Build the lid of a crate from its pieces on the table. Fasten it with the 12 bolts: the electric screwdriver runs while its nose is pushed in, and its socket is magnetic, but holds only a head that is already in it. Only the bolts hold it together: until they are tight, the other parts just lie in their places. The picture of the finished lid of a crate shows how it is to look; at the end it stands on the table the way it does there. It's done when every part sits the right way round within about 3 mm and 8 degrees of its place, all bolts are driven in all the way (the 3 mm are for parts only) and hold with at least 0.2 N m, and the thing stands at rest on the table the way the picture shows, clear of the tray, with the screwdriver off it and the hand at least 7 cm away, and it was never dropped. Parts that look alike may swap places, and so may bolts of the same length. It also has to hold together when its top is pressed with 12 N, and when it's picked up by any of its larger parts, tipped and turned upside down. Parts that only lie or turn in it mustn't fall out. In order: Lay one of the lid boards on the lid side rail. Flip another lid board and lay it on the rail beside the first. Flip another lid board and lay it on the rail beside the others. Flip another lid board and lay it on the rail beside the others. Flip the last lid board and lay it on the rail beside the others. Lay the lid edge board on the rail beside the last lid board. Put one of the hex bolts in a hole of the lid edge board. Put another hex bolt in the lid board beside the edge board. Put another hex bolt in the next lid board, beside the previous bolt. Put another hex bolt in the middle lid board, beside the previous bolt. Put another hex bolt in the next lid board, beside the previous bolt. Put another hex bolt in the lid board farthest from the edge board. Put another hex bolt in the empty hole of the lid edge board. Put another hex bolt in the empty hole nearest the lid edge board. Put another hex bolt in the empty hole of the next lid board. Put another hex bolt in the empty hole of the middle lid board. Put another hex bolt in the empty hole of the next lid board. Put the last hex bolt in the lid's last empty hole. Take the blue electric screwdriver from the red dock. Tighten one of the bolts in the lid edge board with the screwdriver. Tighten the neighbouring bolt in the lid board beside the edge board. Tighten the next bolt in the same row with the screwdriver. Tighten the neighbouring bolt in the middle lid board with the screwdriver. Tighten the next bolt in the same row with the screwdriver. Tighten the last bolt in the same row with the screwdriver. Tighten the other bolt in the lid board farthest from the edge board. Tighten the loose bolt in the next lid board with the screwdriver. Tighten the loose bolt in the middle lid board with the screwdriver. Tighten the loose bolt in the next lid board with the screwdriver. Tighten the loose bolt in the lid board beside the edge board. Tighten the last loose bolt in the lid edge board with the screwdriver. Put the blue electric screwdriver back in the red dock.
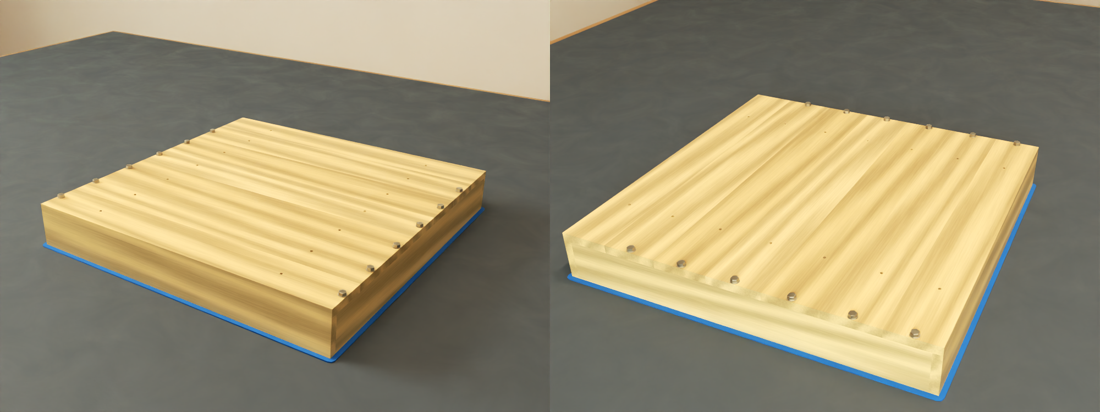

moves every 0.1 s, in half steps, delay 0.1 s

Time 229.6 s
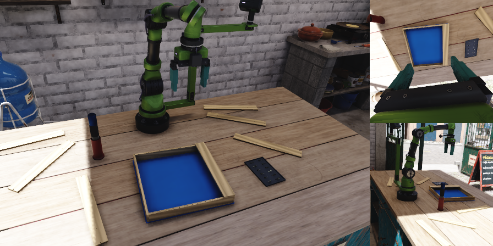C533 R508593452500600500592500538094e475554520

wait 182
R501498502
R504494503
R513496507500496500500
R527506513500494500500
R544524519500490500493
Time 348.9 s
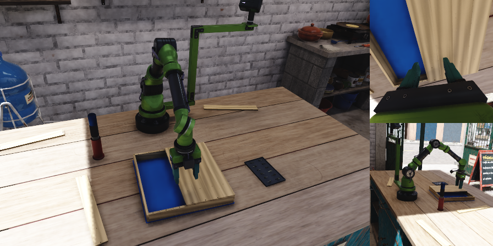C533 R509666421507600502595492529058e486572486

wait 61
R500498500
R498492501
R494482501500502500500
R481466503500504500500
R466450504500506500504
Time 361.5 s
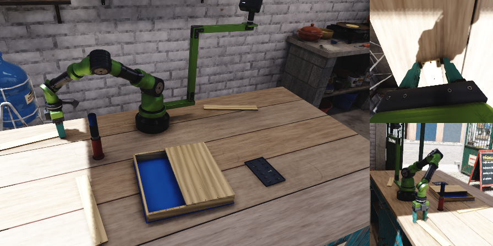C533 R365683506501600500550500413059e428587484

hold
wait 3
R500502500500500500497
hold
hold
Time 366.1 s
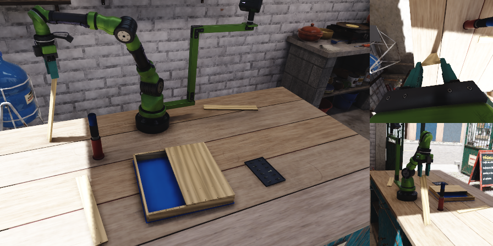C533 R373610505500600500560500420045e450561503

R548464479500476500500
R563472469502470499500
R571482460502468499500
R572492461499468498500e534474606
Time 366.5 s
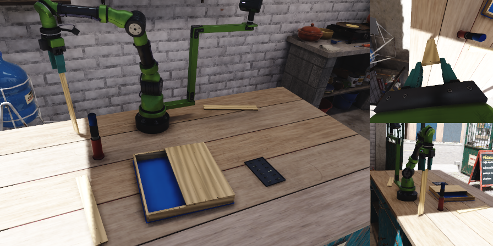C533 R383603501500600500572500431045e459557511

R569500468499468498500e500482640
R571502476501468497500
R580500485500464500500
R587502490499458498500
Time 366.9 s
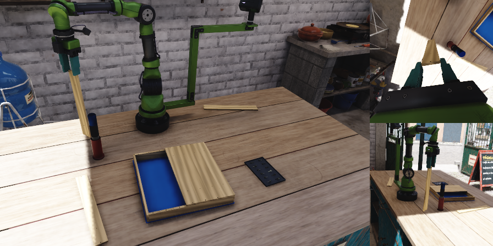C533 R398602494500600501587500451045e461553538

R589502498499458498500
R588504503501458497500
R586506509501456497500
R581508511501458497500
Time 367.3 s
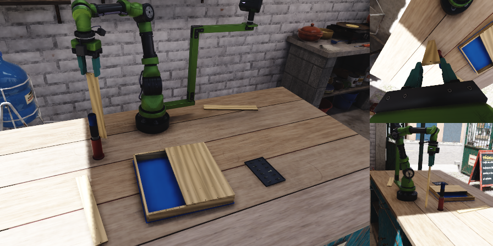C533 R417603493499600500598501480045e458557558

R573510513500464500500
R557510513500470500500
R536508508501480497500
R521504505501488497500
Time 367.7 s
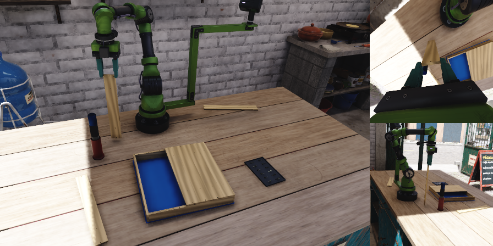C533 R432605496499600500600501508045e456562568

R510500502
hold
hold
hold
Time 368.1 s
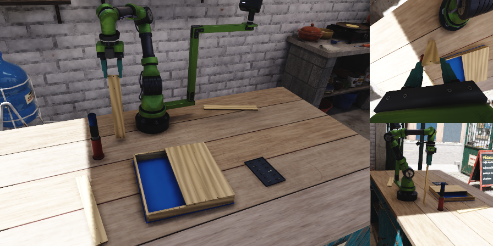C533 R435605496500600500599500513045e456563570

R500500500500500500490
R499502498504500500500
R500502496510500502500
R501502493517500502500
R501504493527500504500
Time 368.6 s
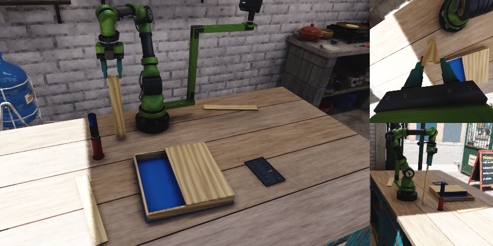C533 R435606496499600506599500513045e456561567

R501508488537500505500
R501512481542500507500
R505518470540500506500
R504522457531500504500
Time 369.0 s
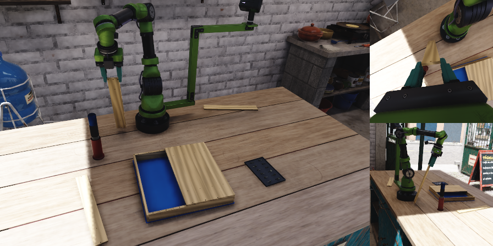C533 R435608492496594533599500513044e460555551

R507528442520500503500
R509534427510500502500
R510538417500500500500
R511540415491500500500
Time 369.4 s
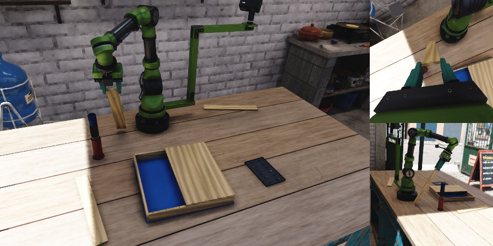C533 R437614478494589546599500513044e466553527

R513544414484500500500
R510550413480500497500
R509556416478500498500
R510560420478500498500
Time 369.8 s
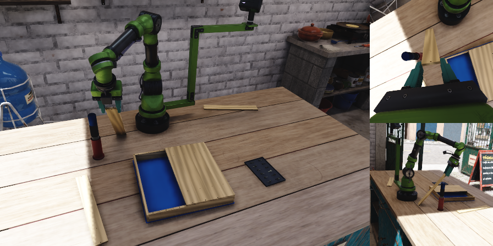C533 R439625460496593537599500513045e470556511

R510566425478500498500
R509572432478500496500
R507576437476500497500
R507580442478500498500
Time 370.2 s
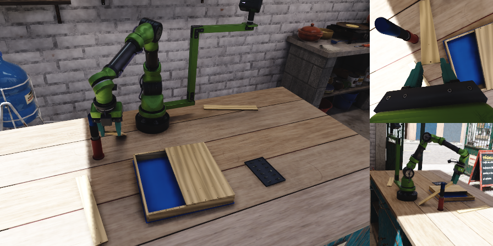C533 R441640444497597523599500513045e471560501

R509582448478500498500e510520463
R508584455478500498500
R505582463480500497500
R504580469483500498500
